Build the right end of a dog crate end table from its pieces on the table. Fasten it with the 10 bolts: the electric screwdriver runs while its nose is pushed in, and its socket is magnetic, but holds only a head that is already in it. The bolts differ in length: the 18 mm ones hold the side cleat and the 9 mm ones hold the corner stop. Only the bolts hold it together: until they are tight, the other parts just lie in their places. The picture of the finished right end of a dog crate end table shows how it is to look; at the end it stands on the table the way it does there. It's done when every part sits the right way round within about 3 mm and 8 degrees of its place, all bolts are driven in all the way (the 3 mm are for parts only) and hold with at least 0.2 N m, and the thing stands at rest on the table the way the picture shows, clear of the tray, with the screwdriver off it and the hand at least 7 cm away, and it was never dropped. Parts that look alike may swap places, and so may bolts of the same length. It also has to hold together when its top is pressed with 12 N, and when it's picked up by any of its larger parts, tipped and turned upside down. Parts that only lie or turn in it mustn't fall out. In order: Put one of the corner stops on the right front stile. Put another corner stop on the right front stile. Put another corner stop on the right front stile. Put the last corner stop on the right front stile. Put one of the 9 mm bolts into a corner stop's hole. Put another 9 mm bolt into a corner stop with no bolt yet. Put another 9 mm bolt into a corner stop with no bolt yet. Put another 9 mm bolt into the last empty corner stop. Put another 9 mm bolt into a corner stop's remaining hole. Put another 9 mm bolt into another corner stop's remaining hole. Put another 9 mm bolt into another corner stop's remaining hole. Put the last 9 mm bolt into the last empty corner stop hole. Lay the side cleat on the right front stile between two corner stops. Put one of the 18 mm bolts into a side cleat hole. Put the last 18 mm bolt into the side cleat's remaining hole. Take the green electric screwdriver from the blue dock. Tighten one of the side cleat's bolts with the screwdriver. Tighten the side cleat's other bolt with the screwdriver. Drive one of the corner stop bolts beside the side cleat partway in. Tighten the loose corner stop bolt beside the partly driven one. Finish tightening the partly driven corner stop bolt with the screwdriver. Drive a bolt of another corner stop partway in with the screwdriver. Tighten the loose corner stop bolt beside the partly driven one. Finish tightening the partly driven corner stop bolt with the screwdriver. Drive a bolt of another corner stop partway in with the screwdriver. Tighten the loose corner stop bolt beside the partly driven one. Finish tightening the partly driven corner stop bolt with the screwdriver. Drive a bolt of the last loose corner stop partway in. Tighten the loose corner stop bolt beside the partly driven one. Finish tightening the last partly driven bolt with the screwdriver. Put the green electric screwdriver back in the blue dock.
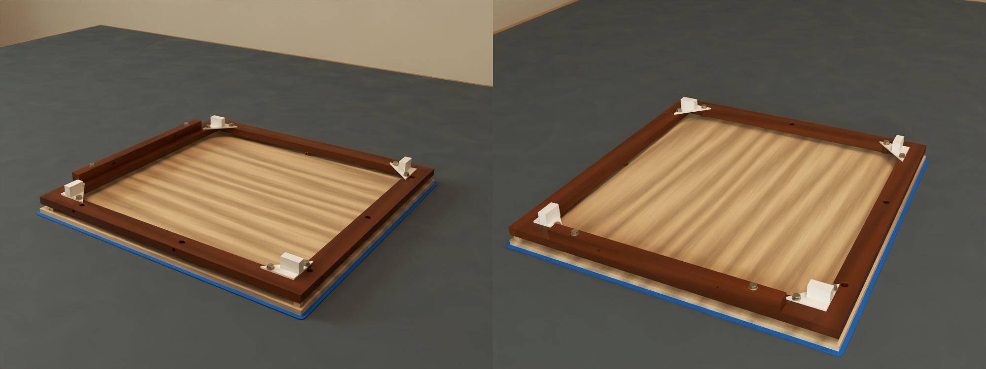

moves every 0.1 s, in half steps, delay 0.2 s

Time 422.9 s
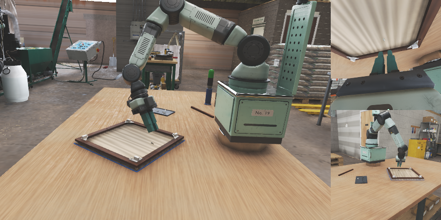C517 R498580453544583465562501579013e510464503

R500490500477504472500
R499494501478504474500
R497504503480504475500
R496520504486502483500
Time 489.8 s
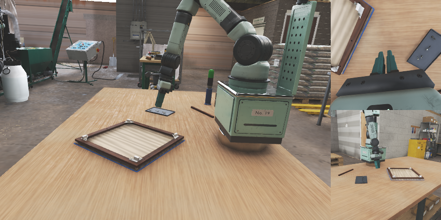C517 R500576524479598496482500598011e539441527

R515500543503500486500
R514504542504500477500
R510506537505500468500
R507504534507500463500
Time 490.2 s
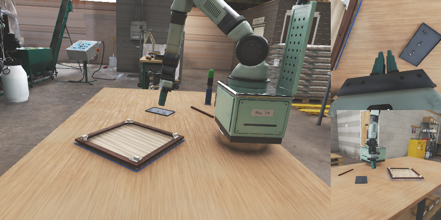C517 R504576533485599497482500598011e529441511

R506502533508500462500
R505502531508500462500
R505502528508500462500
R505502528507500463500
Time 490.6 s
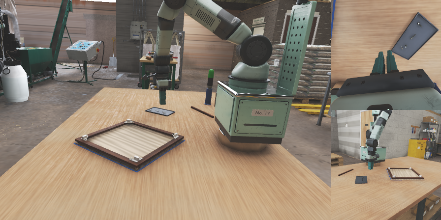C517 R506577540511599501482501598011e514453493

R505502528507500463500
R505502528507500463500
R505502528507500463500
R502502528507500463500
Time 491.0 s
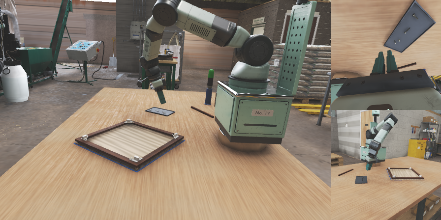C517 R507577547538592507482500598011e505469485

R502500528507500463500
R505500528507500463500
R503500527507500463500
R502506526505500465500
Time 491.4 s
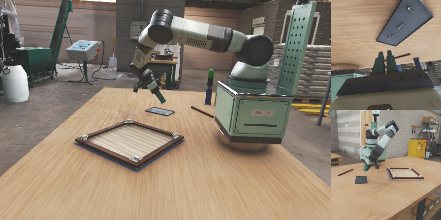C517 R507577553562578511482500598011e501486486

R502516526505500468500
R504532519504500477500
R501540507502500490500
R500530503
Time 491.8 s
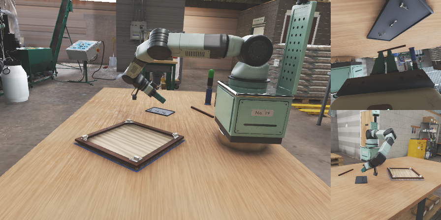C517 R508579559580558514482501598011e500503492

hold
R500502500500500500500
hold
hold
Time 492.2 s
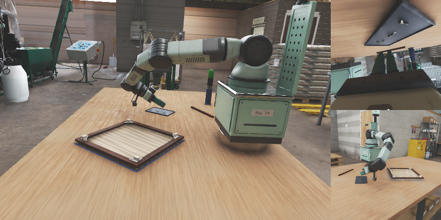C517 R508584560583554515482501598011e501510495

hold
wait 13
R500508500
R503526500
R506536500
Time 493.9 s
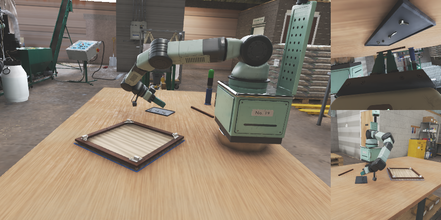C517 R508585560583554515482501598011e501510495

R503534500
R499522501
hold
hold
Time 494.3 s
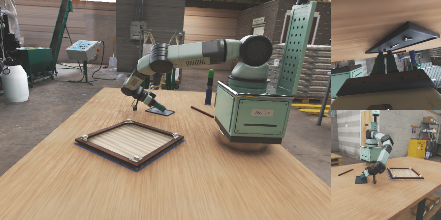C517 R509591560583554515482501598011e502515497

R500500500500500500489
hold
hold
hold
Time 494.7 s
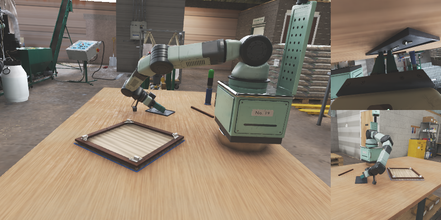C517 R509592560583554515482501598007e502516498

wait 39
R501488499
R501470499
R500460492500498500500
R501460480499494501500
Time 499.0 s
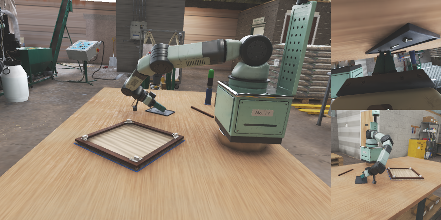C517 R509591560583554515482501598006e502515497

R496470457500488503500
R491488435500484506500
R489496415498478507500
R488496405498474507500
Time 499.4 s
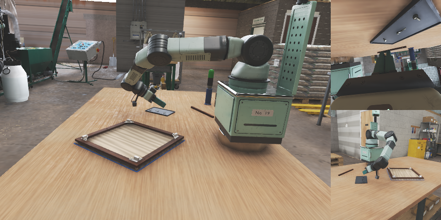C517 R508583553581555520476501597006e500506488

R485494402497476508500
R485492402495478510500
R486490403494478511500
R487490398492478512500
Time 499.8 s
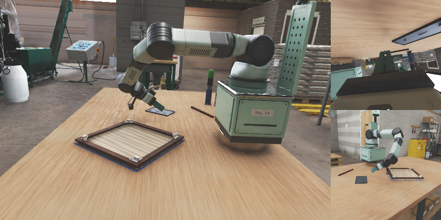C517 R506582533572561533459500591006e501497464

R487492395491480514500
R487494398490482515500
R485494396488482517500
R488492396487484518500
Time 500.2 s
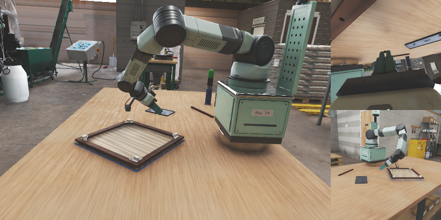C517 R503580510560570540445500583006e508486445

R489494398484486518500
R489498398484486518500
R487498395482486519500
R485496396482486519500
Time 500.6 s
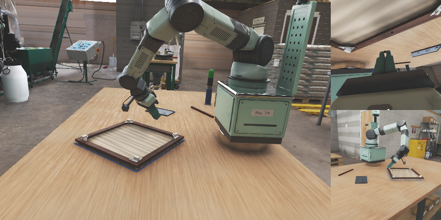C517 R500579488544581538434500576006e518474432

R487494395478488520500
R488496399478490520500
R489498398477490522500
R488498393475492523500
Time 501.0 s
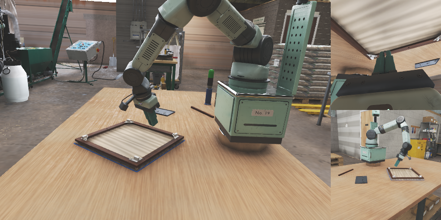C517 R497578465528592529427500569006e528463426

R485494393472494523500
R484492400472494523500
R485492402471494524500
R488494408472496523500
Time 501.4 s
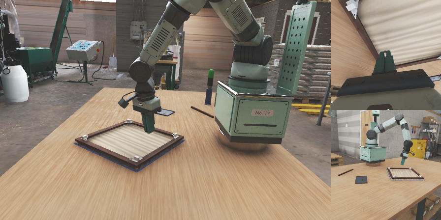C517 R494577442510599512423500564006e535454425

R490502419477496519500
R492514436481496515500
R493526457487498509500
R495538480493500504500
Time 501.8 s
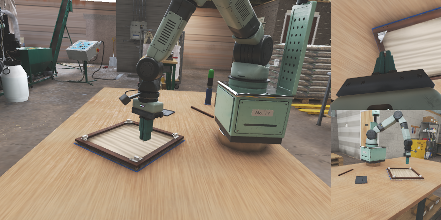C517 R492577423495600494421499561006e536448429

R497532494
R497516500
hold
hold
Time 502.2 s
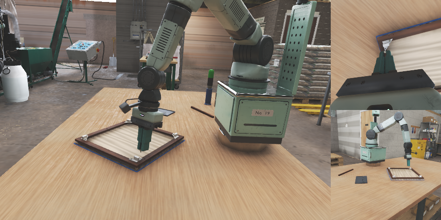C517 R491583419492599489421500561006e531451432

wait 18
R500508500
R501524499
R501528499
R500518500
